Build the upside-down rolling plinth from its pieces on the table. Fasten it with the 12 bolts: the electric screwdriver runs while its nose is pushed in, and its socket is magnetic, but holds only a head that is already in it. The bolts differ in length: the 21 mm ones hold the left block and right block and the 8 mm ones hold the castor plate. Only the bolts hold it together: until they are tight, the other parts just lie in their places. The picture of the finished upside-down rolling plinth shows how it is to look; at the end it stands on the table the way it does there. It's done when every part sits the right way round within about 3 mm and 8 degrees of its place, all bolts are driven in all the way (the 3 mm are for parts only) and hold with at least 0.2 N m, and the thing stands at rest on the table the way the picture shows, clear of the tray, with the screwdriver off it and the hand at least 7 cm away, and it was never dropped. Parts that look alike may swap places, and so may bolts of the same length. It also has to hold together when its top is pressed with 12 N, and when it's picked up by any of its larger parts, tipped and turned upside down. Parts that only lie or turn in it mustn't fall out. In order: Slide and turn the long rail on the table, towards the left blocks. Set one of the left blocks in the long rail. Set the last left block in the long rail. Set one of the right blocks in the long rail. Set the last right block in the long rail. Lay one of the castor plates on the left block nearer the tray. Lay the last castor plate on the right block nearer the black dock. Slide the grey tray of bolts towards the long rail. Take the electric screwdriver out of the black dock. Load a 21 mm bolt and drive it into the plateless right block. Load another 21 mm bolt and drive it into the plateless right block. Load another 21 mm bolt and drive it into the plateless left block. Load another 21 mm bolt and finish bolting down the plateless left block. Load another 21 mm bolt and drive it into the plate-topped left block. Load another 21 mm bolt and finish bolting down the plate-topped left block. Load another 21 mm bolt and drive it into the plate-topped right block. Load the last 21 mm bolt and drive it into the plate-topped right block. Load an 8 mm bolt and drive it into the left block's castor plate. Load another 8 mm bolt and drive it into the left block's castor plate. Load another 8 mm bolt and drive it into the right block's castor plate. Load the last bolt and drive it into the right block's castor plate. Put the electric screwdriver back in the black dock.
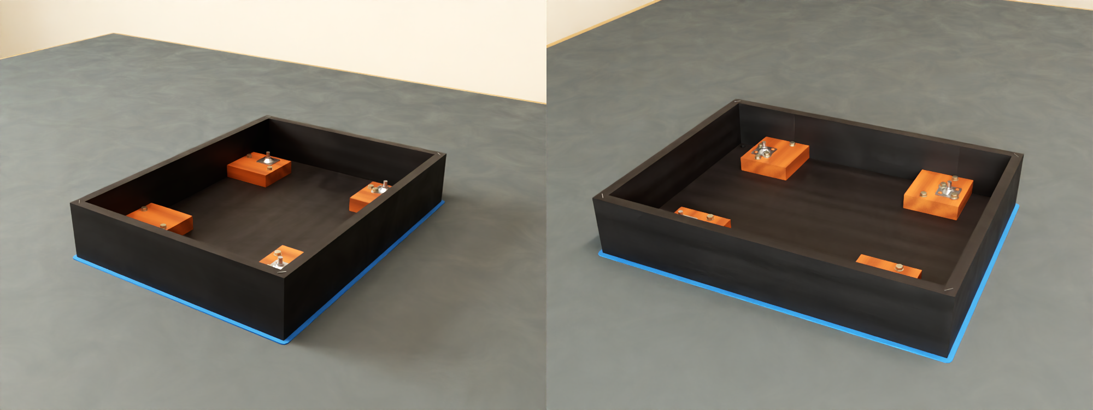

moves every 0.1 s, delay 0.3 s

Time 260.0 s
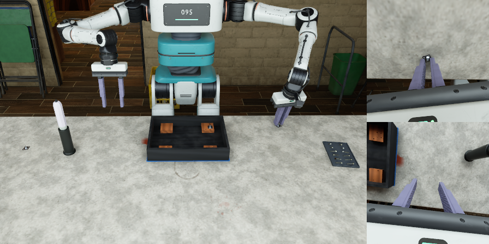C534 R429657521500599483400500500059e375601585 L605688538494596527402500478013e629588584

hold
hold
L500500500500500500497
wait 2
L500500500500500500497
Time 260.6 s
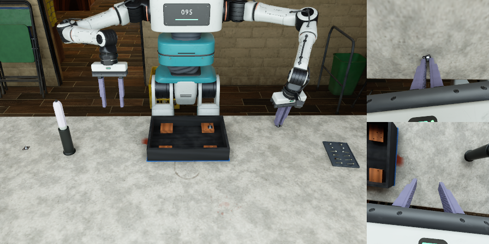C534 R429657521500599483400500500059e375601585 L605688538494596527402500478005e629588584

hold
hold
L500500500500500500505
hold
